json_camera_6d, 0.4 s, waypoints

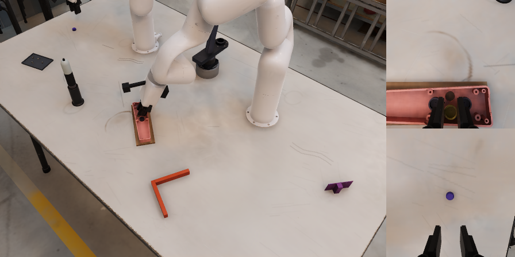R -563 -577 1675, 0 65 76, -74 -51 44, 28. L -188 -77 1327, -43 65 63, -20 -75 63, 18. Camera 1001, 1 -65 -76
{"right": {"position": [-0.563, -0.577, 1.675], "rotation": [-0.670, 0.561, -0.485, -0.742, -0.509, 0.437], "gripper": 0.028}, "left": {"position": [-0.188, -0.077, 1.327], "rotation": [-0.881, -0.146, -0.450, -0.201, -0.746, 0.635], "gripper": 0.018}}

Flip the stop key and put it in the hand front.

{"right": {"position": [-0.563, -0.578, 1.676], "rotation": [-0.671, 0.562, -0.485, -0.742, -0.509, 0.437], "gripper": 0.028}, "left": {"position": [-0.188, -0.074, 1.329], "rotation": [-0.882, -0.144, -0.449, -0.202, -0.746, 0.635], "gripper": 0.009}}
